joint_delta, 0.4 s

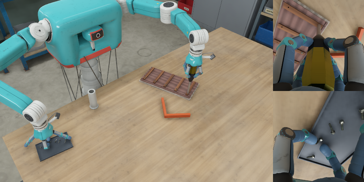R joints 47 84 -61 98 -93 71 -126, 423 -482 5, 0 0 -100, 88 -48 0, 12, tips 0 -13 111, 96 0 109, 0 12 111, -96 0 109. L joints 93 36 -79 42 -82 90 30, 634 243 153, 1 0 -100, 100 8 1, 26, tips 0 21 120, 21 0 121, 0 -19 120, -19 0 120. Torso joints 363. Base. Camera 1157 -585 903, -55 48 -68, 66 75 0

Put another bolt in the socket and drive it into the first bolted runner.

R503489499479499502489501t500500500i500500500m500501500r500500500 L495496499494500498497485t501475484i461505470m503533476r535505473
